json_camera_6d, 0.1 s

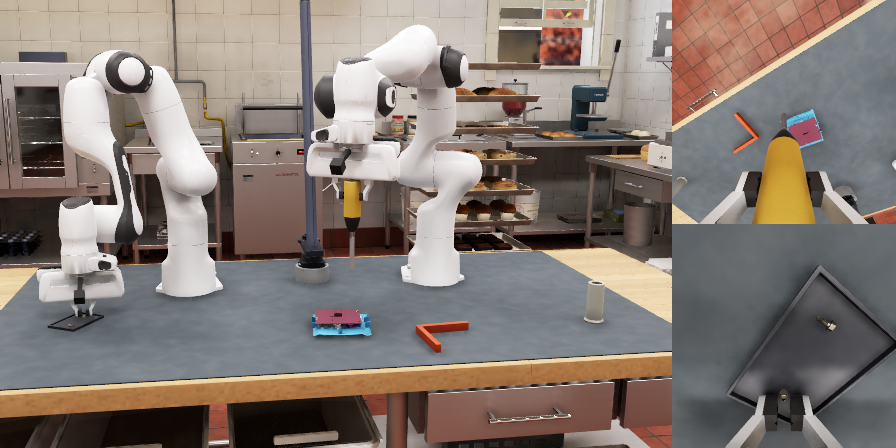R -635 220 1857, 0 98 21, -97 5 -26, 10. L 35 -64 1575, -2 99 16, -93 -8 35, 37. Camera 612, 0 -98 -20
{"right": {"position": [-0.635, 0.220, 1.857], "rotation": [0.261, 0.201, -0.944, -0.965, 0.050, -0.256], "gripper": 0.010}, "left": {"position": [0.035, -0.064, 1.575], "rotation": [-0.356, 0.144, -0.923, -0.934, -0.078, 0.348], "gripper": 0.037}}

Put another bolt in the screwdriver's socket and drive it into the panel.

{"right": {"position": [-0.634, 0.221, 1.856], "rotation": [0.262, 0.201, -0.944, -0.965, 0.051, -0.257], "gripper": 0.010}, "left": {"position": [0.035, -0.065, 1.575], "rotation": [-0.356, 0.144, -0.923, -0.934, -0.078, 0.348], "gripper": 0.027}}
